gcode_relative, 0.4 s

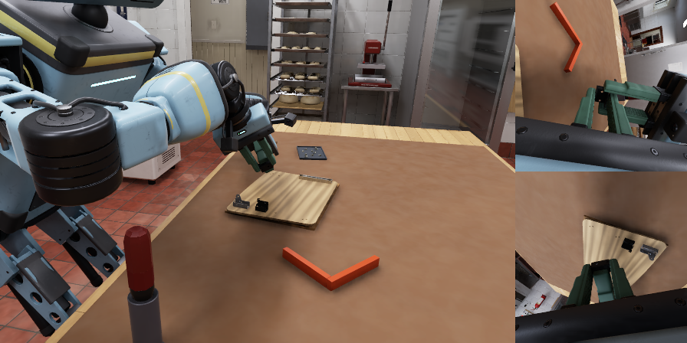R 511 -10 162, 35 45 -82, -87 -17 -47, 27. L 512 5 156, 34 -88 -34, -35 -45 82, 19. Base. Camera 664 -768 426, -20 92 -35, 98 22 2

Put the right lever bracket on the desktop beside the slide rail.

T1 G91 G1 X0.0 Y0.0 Z0.0 A0.0 B0.0 C0.0 S39.6
T2 G91 G1 X0.0 Y0.0 Z0.0 A0.0 B0.0 C0.0 S14.1
